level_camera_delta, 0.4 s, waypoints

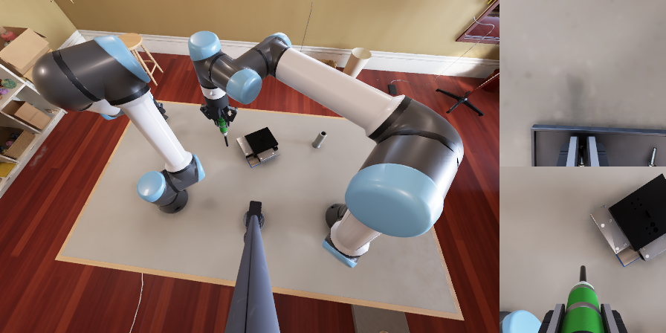R -109 518 434, 0 100 3, 99 0 -12, 31. L -562 814 712, 0 100 0, -47 0 -88, 7. Camera 842, 0 91 42, 100 0 0

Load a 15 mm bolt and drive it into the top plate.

R500499500499500499469 L500500500500500500497
